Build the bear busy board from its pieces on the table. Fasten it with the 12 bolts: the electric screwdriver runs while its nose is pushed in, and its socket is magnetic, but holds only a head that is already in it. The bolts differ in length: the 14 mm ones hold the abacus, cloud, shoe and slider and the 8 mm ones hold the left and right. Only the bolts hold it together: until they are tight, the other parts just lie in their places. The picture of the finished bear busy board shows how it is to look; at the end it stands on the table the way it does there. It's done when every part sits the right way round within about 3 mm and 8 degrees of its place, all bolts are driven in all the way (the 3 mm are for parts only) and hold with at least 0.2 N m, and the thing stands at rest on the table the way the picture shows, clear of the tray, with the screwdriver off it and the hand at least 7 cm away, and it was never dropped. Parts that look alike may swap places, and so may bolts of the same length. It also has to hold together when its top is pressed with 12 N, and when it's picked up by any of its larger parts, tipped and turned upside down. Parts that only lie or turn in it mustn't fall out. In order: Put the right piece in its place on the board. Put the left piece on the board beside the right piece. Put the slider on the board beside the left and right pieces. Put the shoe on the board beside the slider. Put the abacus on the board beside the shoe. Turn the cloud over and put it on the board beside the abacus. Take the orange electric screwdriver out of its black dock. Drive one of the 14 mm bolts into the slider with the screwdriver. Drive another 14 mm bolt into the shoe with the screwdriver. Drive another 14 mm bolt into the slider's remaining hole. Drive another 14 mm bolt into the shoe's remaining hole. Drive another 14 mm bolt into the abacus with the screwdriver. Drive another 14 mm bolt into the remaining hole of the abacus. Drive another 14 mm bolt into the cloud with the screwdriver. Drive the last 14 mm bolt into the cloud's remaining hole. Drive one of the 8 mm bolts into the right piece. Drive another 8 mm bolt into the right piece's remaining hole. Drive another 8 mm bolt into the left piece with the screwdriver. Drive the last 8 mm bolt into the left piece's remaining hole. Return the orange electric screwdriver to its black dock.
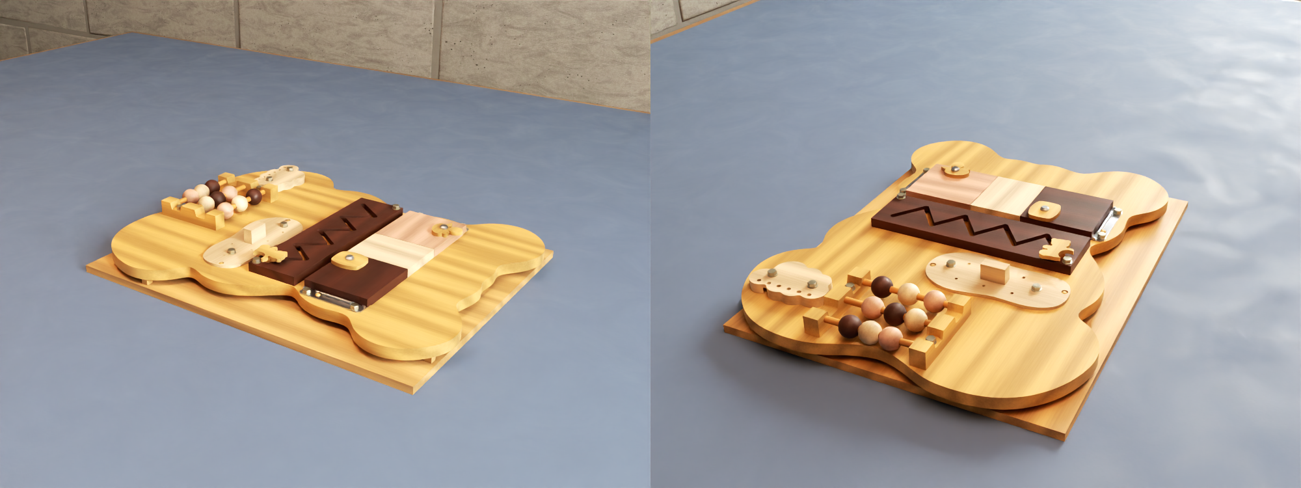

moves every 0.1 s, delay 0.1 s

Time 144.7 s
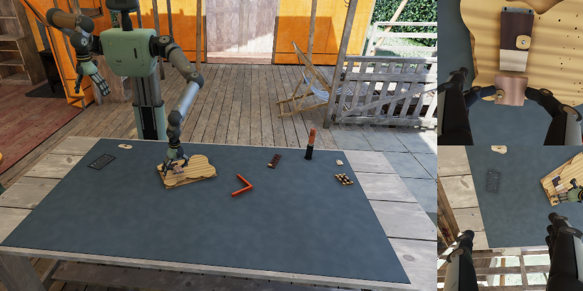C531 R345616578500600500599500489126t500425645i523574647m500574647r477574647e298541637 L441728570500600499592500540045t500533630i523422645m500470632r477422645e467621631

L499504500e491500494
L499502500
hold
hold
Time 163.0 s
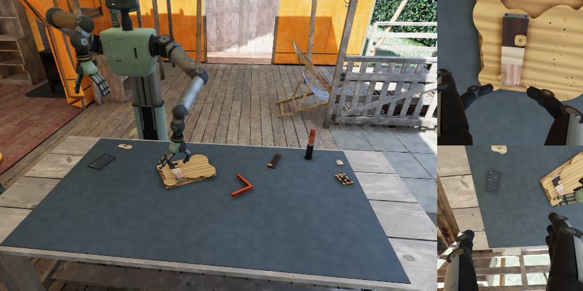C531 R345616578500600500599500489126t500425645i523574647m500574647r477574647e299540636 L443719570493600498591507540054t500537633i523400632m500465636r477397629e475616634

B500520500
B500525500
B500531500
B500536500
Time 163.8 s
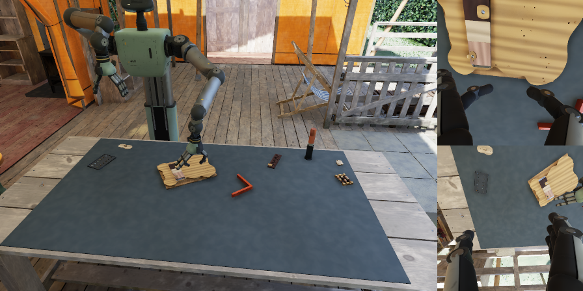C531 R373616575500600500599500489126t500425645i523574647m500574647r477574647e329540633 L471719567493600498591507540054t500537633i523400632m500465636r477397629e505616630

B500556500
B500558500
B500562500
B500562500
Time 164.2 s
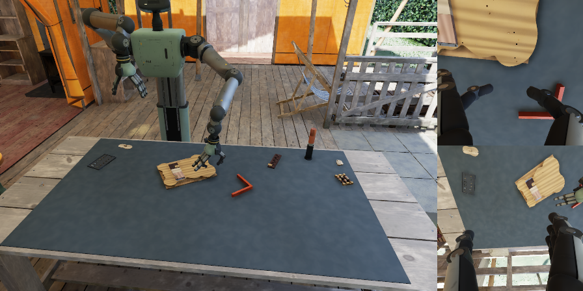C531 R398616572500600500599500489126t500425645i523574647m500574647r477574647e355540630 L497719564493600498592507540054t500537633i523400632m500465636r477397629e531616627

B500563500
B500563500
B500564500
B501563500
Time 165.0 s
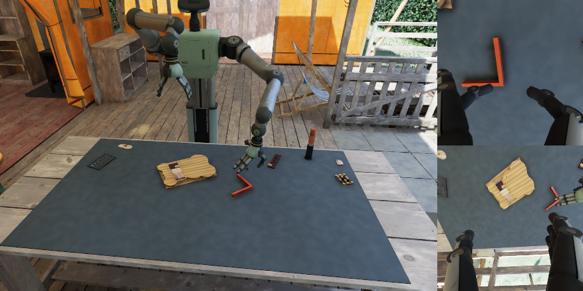C531 R453616566500600500599500489126t500425645i523574647m500574647r477574647e409540624 L552719558493600498591507540054t500537633i523400632m500465636r477397629e585616621

B500550500
B500546500
B500542500
B500537500
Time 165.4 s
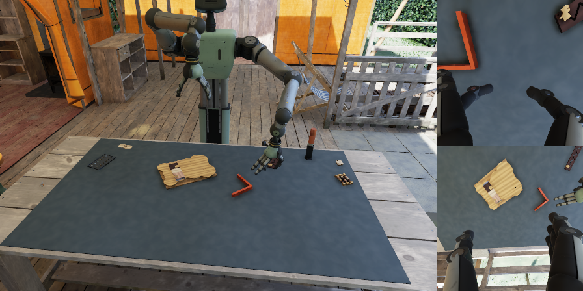C531 R475616564500600500599500489126t500425645i523574647m500574647r477574647e429540622 L573719555493600498591507540054t500537633i523400632m500465636r477397629e606616619

B500533500
B501527500
B500521500
B500515500
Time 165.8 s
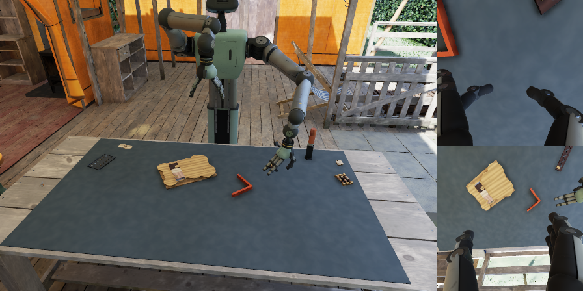C531 R489616562499600500599501489126t500425645i523574647m500574647r477574647e442540620 L587719554493600498591507540054t500537633i523400632m500465636r477397629e618616617

B500509500
hold
hold
hold
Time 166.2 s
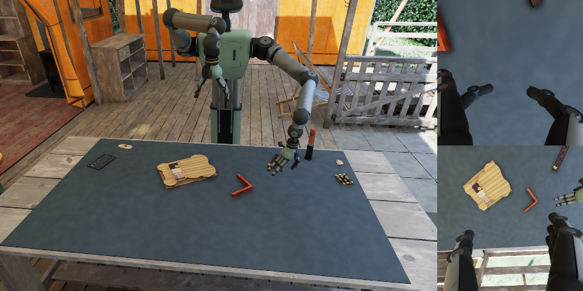C531 R491616562500600500599500489126t500425645i523574647m500574647r477574647e444540620 L590719554493600498591507540054t500537633i523400632m500465636r477397629e620616617

hold
hold
hold
hold
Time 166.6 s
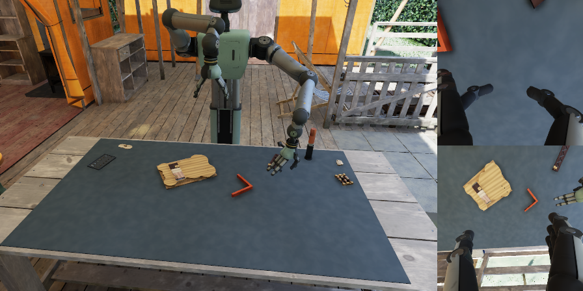C531 R491616562500600500599500489126t500425645i523574647m500574647r477574647e444540620 L590719554493600498591507540054t500537633i523400632m500465636r477397629e620616617

hold
hold
hold
hold
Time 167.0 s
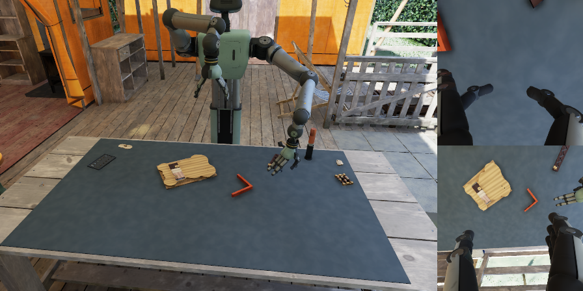C531 R491616562500600500599500489126t500425645i523574647m500574647r477574647e444540620 L590719554493600498591507540054t500537633i523400632m500465636r477397629e620616617

hold
hold
hold
L499499503
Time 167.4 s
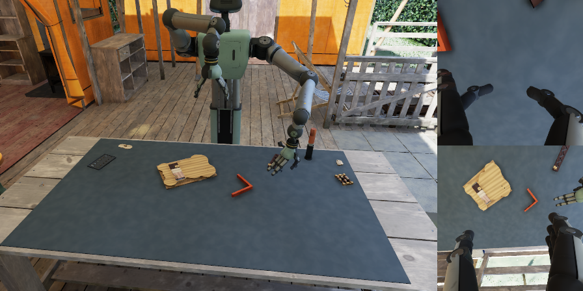C531 R491616562500600500599500489126t500425645i523574647m500574647r477574647e444540620 L590719554493600498591507540054t500537633i523400632m500465636r477397629e620616617

L498499506500502500500
L498499512500505500500t500498497i500497497m500502496
L497499519500509499500t500497499i500498498m500505499r500501501
L497500527499513499500t500492498i500500499m500513497r500503503
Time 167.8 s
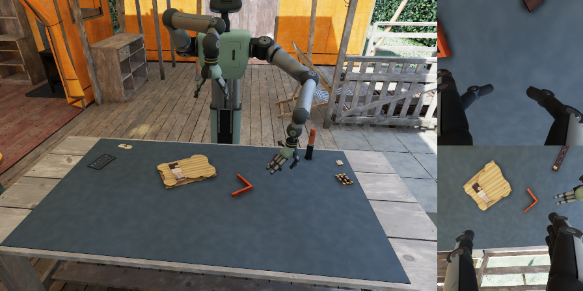C531 R491616562500600500599500489126t500425645i523574647m500574647r477574647e444540620 L589719558494600498594506533051t500535632i523401632m500467633r477397629e623615619

L496502537499517499500t500488496i500503502m500519494r500506505
L496503544500520499500i500505504m500516494r500508506
L496502547500521499500t500501498i500496497m500495498r500500499
L496501548500521499500t500508502i500494495m500485503r500495495
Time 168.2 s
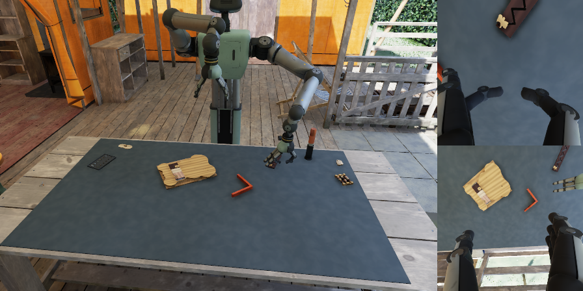C531 R491616562500600500599500489126t500425645i523574647m500574647r477574647e444540620 L588720576495600499600505504026t500526628i523407637m500482629r477404635e632614628

L496500546500521500500t500509502
L496500545501521500500r500496497
L495500546500521499500i500496497
L494500544500520499500m500499500r500499500
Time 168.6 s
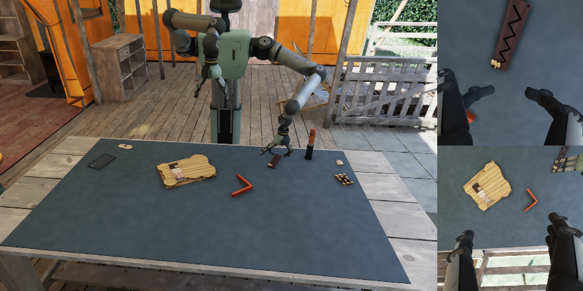C531 R491616562500600500599500489126t500425645i523574647m500574647r477574647e444540620 L586721596496600500596504472049t500534630i523403634m500467632r477398629e639612637

L496501536500516500500e507495509
L498501526501511500500i500496496
L498500518501507500500
L498500511500504500500i500498498
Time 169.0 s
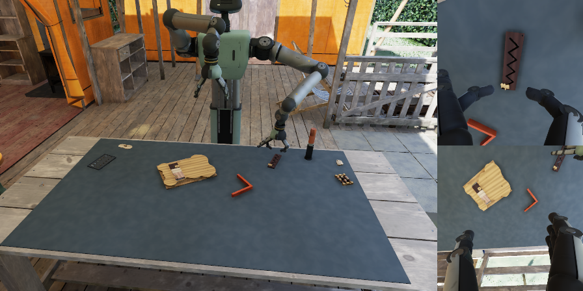C531 R491616562500600500599500489126t500425645i523574647m500574647r477574647e444541620 L585721608496600502589504454050t500535630i523399630m500467632r477397629e642610640

L499500505500502500500
hold
hold
hold
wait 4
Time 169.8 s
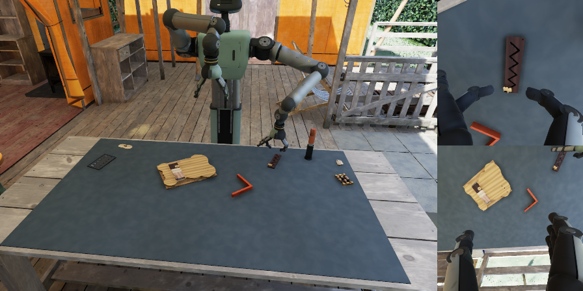C531 R491616562500600500599500489126t500425645i523574647m500574647r477574647e444541620 L585721609496600502588504453050t500535630i523398629m500467632r477397629e642610641

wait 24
L500502501
L500507502
L500515503
L501522503
L501525501
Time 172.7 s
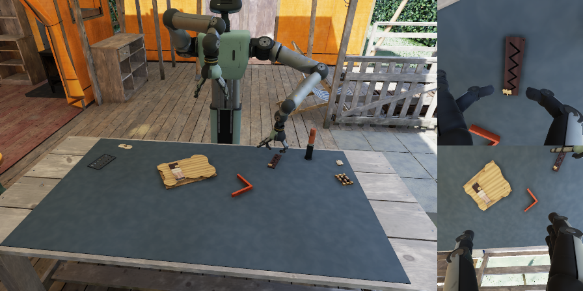C531 R491616562500600500599500489126t500425645i523574647m500574647r477574647e444541620 L586727610496600502588504453050t500535630i523398629m500467632r477397629e641613640

L501525501
L500522500
L500517501
L500512502
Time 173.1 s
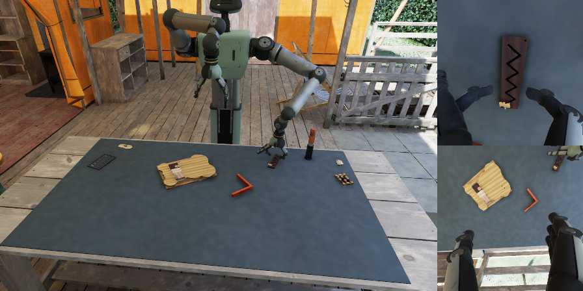C531 R491616562500600500599500489126t500425645i523574647m500574647r477574647e444541620 L586737610496600502588504453050t500535630i523398629m500467632r477397629e638618639

L499507501
hold
L499500501
hold
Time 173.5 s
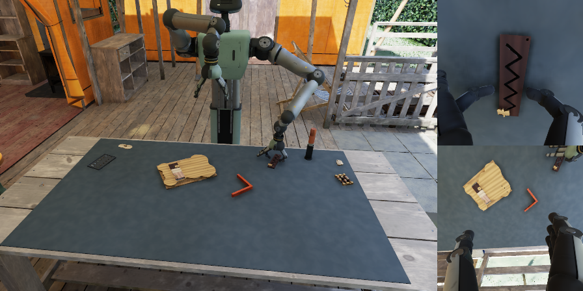C531 R491616562500600500599500489126t500425645i523574647m500574647r477574647e444541620 L586741610496600502588504453050t500535630i523398629m500467632r477397629e637619639

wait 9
L500501501
L500503501500499500500
L500504501
L500504501
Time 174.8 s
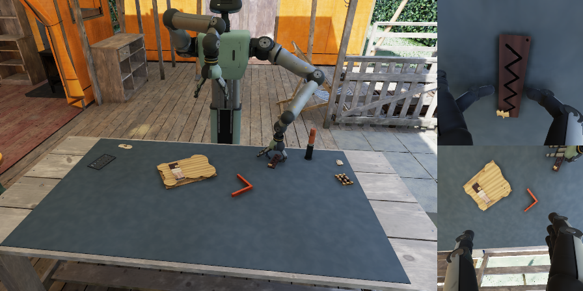C531 R491616562500600500599500489126t500425645i523574647m500574647r477574647e444541620 L587742610496600502589504454050t500535630i523398629m500467632r477397629e637620639

L500504501
L499503501
hold
hold
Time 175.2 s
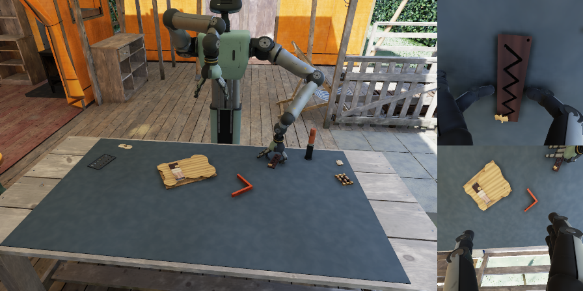C531 R491616562500600500599500489126t500425645i523574647m500574647r477574647e444541620 L587744610496600502588504454050t500535630i523398629m500467632r477397629e637621639

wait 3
Lt500498499m500502498
L500500501t500495499m500505498
Lt500491499m500509499
Lt500489500m500511500
Lt500492500m500511500
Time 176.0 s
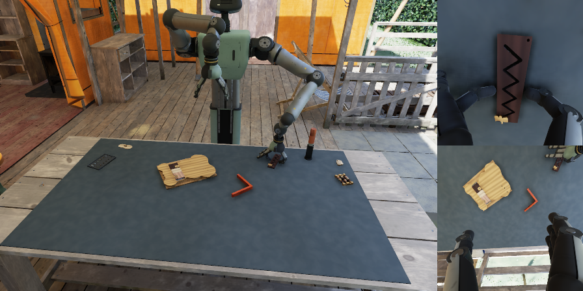C531 R491616562500600500599500489126t500425645i523574647m500574647r477574647e444541620 L587744610496600502589504454039t500530629i523398629m500472631r477397629e637621639

Lt500499499m500501499
Lt500497498i500503502m500505497r500502501
Li500505505r500503503
Lt500496498i500505504m500506497r500504503
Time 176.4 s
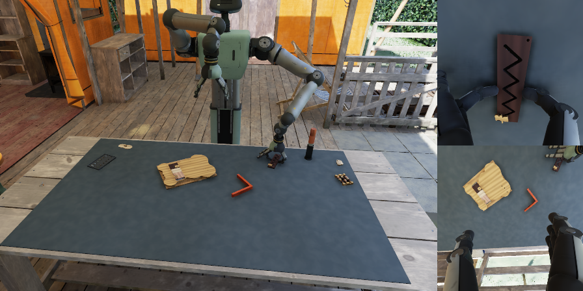C531 R491616562500600500599500489126t500425645i523574647m500574647r477574647e444541620 L587744610496600502589504454036t500528629i523399630m500474631r477399630e637621639

L499499500i500504504r500506505
Li500505504m500505499r500505504
L499499500i500504503r500505504
Li500501501
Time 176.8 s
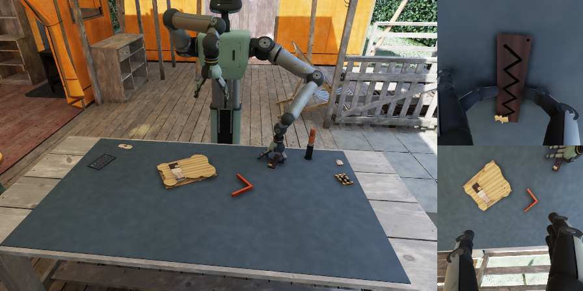C531 R491616562500600500599500489126t500425645i523574647m500574647r477574647e444541620 L587744610496600502589504454036t500528629i523404635m500474630r477404635e637621639

Li500501500
Li500501500
Li500500499
Lt500496498i500502501m500506498r500501501
Lt500495498i500503502m500507498r500502501
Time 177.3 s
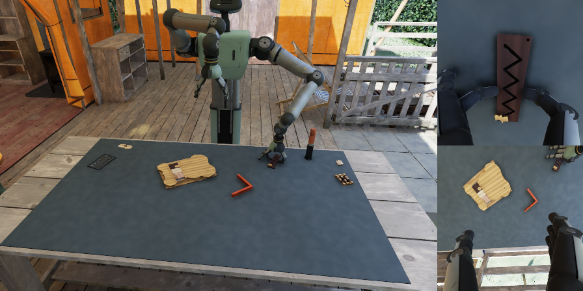C531 R491616562500600500599500489126t500425645i523574647m500574647r477574647e444541620 L587743610496600502589504454035t500527629i523407636m500474630r477407637e637621639

L499499501m500508497
Lt500494498i500504503m500509497
Li500504503m500510497r500504502
L499498502t500493497i500505503m500511496r500506504
Lt500492497i500506504m500512496r500507504
L500498501t500491497i500506504m500513495r500507504
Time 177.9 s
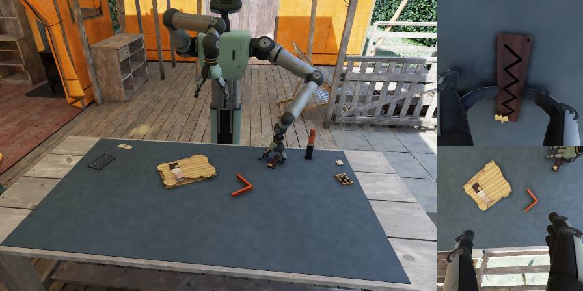C531 R491616562500600500599500489126t500425645i523574647m500574647r477574647e444541620 L587743610496600502589504454035t500527629i523412639m500474631r477411640e637621639

L500498501t500491496i500507504
L500496501t500490496i500505503m500514494r500507503
L500494501r500506503
L500491501i500504502r500505503
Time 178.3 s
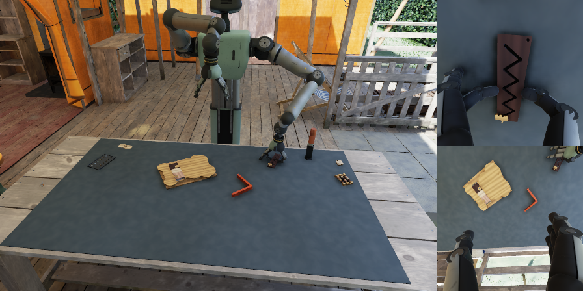C531 R491616562500600500599500489126t500425645i523574647m500574647r477574647e444541620 L587742610496600502589504454035t500527629i523417643m500474631r477418643e637620639

L499488501r500503502
L500484500
L500483501i500502501
L499484501i500502501r500501500
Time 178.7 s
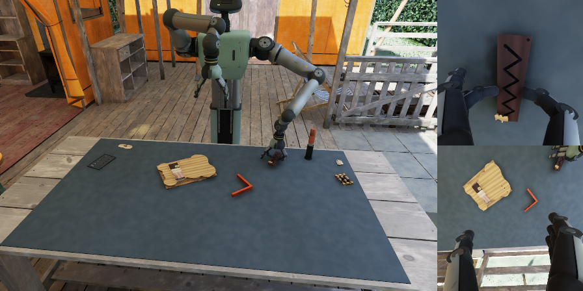C531 R491616562500600500599500489126t500425645i523574647m500574647r477574647e444541620 L587736610496600502589504454035t500527629i523420644m500474631r477421645e639617640

L499486500
L499490501
L499494501i500501500
hold
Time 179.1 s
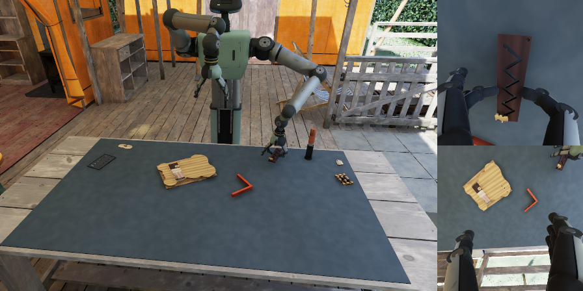C531 R491616562500600500599500489126t500425645i523574647m500574647r477574647e444541620 L587732610496600502589504454035t500527629i523421645m500474631r477422645e640615641

L499498501i500501500
hold
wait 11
B500494500
B500483500
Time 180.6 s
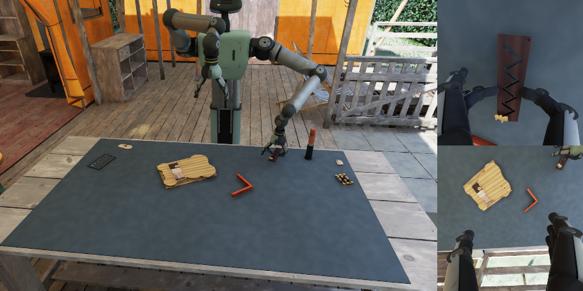C531 R491616562500600500599500489126t500425645i523574647m500574647r477574647e443541620 L587731610496600502589504454035t500527629i523423645m500474631r477422645e639615641

B500471500
B500461499
B500452499
B500444500
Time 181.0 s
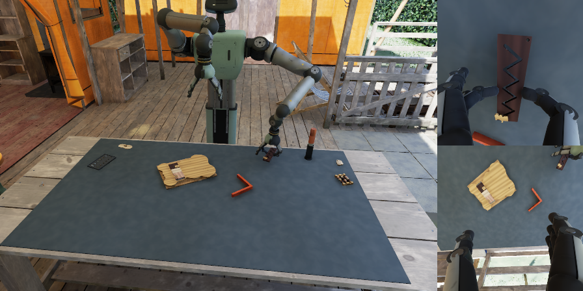C531 R477616563500600500599501489126t500425645i523574647m500574647r477574647e426541622 L573731611496600502588504453035t500527629i523423645m500474631r477422645e623615642

B499440500
B499437499
B500436499
B500437499
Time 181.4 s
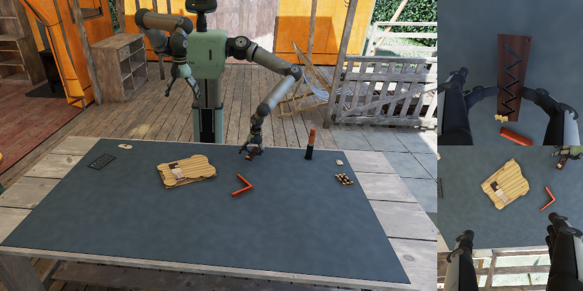C531 R450616567500600500599500489126t500425645i523574647m500574647r477574647e400541625 L546731614496600502588504453035t500527629i523423645m500474631r477422645e596615646

B500441499
B500448499
B500455500
B500464500
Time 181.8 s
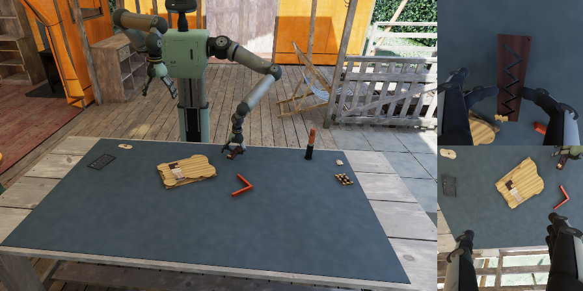C531 R424616570500600500599500488126t500425645i523574647m500574647r477574647e376541628 L520731617497600502588504453035t500527629i523423645m500474631r477422645e572615648

B500475500
B500487500
hold
hold
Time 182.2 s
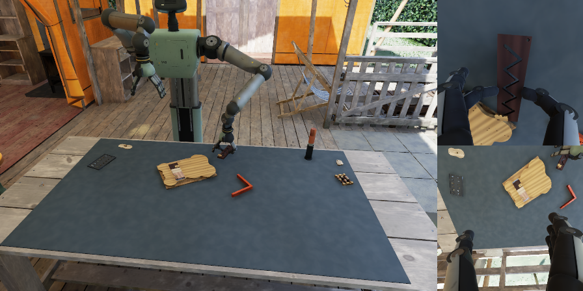C531 R414616571500600500599500488126t500425645i523574647m500574647r477574647e369541629 L511731618497600502588504453035t500527629i523423645m500474631r477422645e565615649

hold
hold
hold
hold
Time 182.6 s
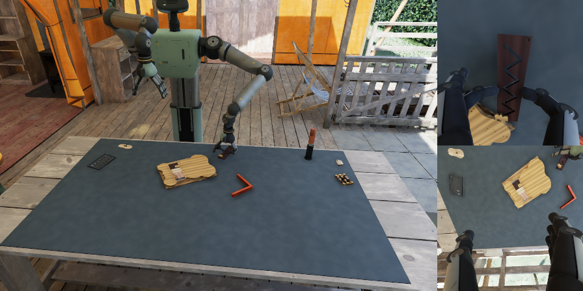C531 R416616570499600500599501489126t500425645i523574647m500574647r477574647e369541629 L512731618496600502588504453035t500527629i523423645m500474631r477422645e565615649

hold
hold
hold
hold
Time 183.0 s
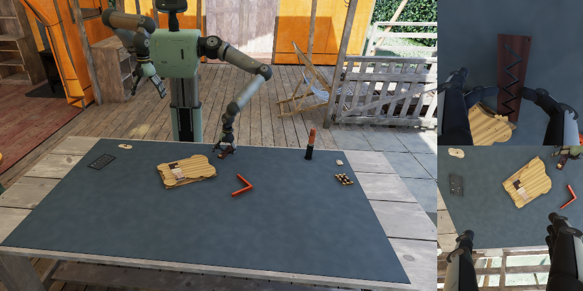C531 R415616571500600500599500488126t500425645i523574647m500574647r477574647e369541629 L511731618496600502588504453035t500527629i523423645m500474631r477422645e565615649

hold
hold
hold
hold
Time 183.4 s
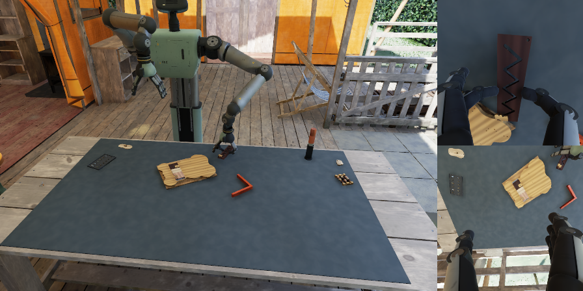C531 R416616571500600500599500488126t500425645i523574647m500574647r477574647e369541629 L511731618496600502588504453035t500527629i523423645m500474631r477422645e565615649

L499499500
L498499500500502500500
L496499499500504500500
L494498498500505500500
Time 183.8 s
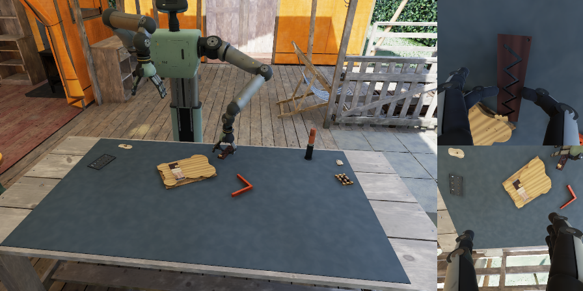C531 R416616571500600500599500488126t500425645i523574647m500574647r477574647e369541629 L511731618496600502587504451035t500527629i523423645m500474631r477422645e565615648

L492498497499507500500
L489498496499510500500
L487498496500513499500
L486498494500515499500
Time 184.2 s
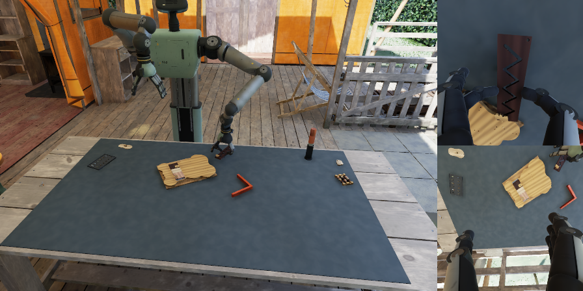C531 R416616571500600500599500488126t500425645i523574647m500574647r477574647e369541629 L507731616496600502580504441035t500527629i523423645m500474631r477422645e562616645

L484497492499516500500t500490495
L483496491499518500500
L482496492499519499500
L481497493500519499500
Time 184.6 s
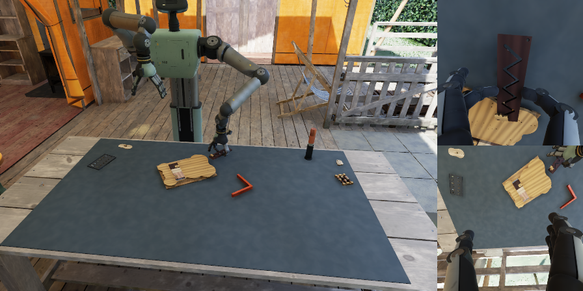C531 R416616571500600500599500488126t500425645i523574647m500574647r477574647e369541629 L500730612497600502562503421035t500527629i523423645m500474631r477422645e557618639

L481497492500518500500
L482496491500518500500
L482495490499518500500
L481496491499519500500
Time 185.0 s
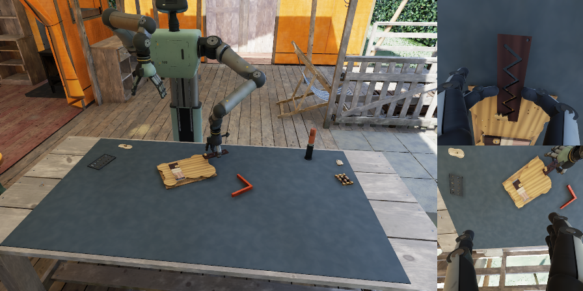C531 R416616571500600500599500488126t500425645i523574647m500574647r477574647e369541629 L492729608498600502537503407035t500527629i523423645m500474631r477422645e551620633

L481496491500519500500
L482496491500519499500e482499482
L482496492499519499500
L482496492499519500500
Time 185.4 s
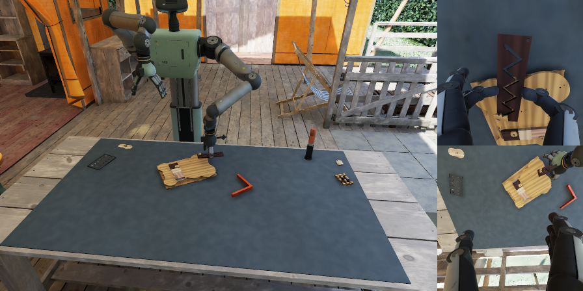C531 R416616571500600500599500488126t500425645i523574647m500574647r477574647e369541629 L485727604499600502508502400035t500527629i523423645m500474631r477422645e544620626

L482496492500518500500
L481496493500517500500
L481496492500517499500
L481496490500518499500
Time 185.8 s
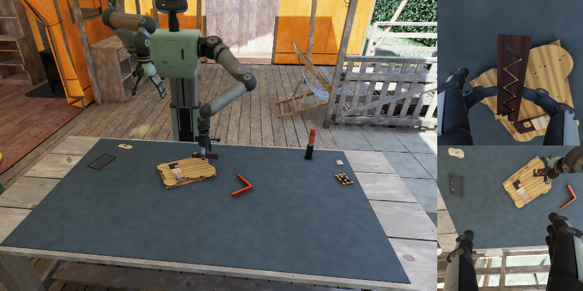C531 R416616571500600500599500488126t500425645i523574647m500574647r477574647e369541629 L477726600500600502481502402035t500527629i523423645m500474631r477422645e537620621

L482497491500518500500
L483497492500519500500
L483497492500519500500
L482497492500519500500
